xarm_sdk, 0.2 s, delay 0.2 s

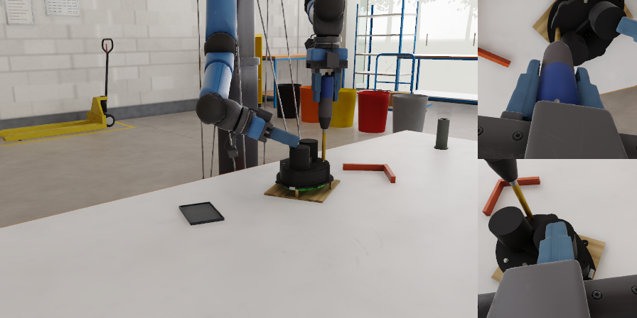R 501 -324 141, 52 76 -39, 82 -57 0, 0. L 510 -217 244, -1 1 -100, -50 -87 0, 39. Base. Camera 1284 -1140 389, -75 61 -25, 63 77 -1
right.set_servo_cartesian([500.7, -324.4, 141.3, -179.4, -67.0, 54.8])
right.set_gripper_position(0)
left.set_servo_cartesian([509.6, -217.3, 244.2, -179.9, 0.7, -29.9])
left.set_gripper_position(349)
base.move(0.0, 0.0, 0.0)

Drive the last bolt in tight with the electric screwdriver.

right.set_servo_cartesian([501.6, -324.8, 138.1, -178.8, -66.4, 54.4])
left.set_servo_cartesian([510.3, -217.7, 238.4, -180.2, 0.5, -29.9])
left.set_gripper_position(0)
base.move(0.0, -0.1, 0.0)
